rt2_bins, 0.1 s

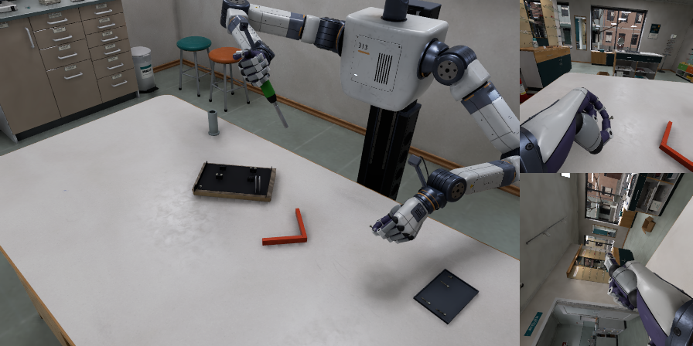R 583 -60 508, 19 89 41, 97 -10 -24, 0, tips 54 100 78, 23 34 62, 5 29 64, -11 31 69, -28 42 75. L 564 287 138, 41 -61 -68, -91 -34 -24, 0, tips 17 -40 105, 19 -52 107, 7 -45 63, -10 -43 56, -22 -42 51. Base. Camera 1298 573 856, -59 -55 -59, -68 74 0

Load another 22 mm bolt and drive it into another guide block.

0 131 130 127 131 130 126 255 128 128 128 128 128 128 128 128 128 128 128 128 128 128 128 128 125 126 127 127 132 255 128 128 128 128 128 128 128 128 128 128 128 128 128 128 128 128 128 128
